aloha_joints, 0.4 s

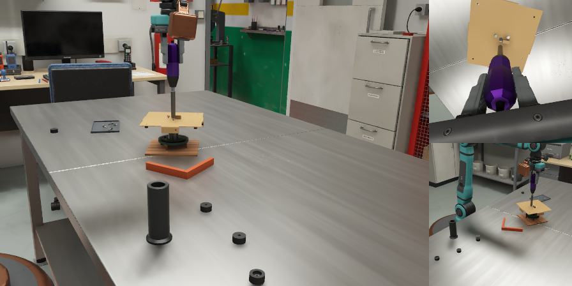R joints 0 2 90 0 88 96, 676 -5 272, 0 0 -100, 99 -12 0, 34. Base. Camera 155 -1115 398, 49 82 -29, 86 -51 2
[0.007, 0.028, 1.579, -0.004, 1.531, 1.679, 0.31, 0.000, 0.000, 0.000]

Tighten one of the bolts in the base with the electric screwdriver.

[0.007, 0.028, 1.589, -0.005, 1.523, 1.680, 0.21, 0.000, 0.000, 0.000]
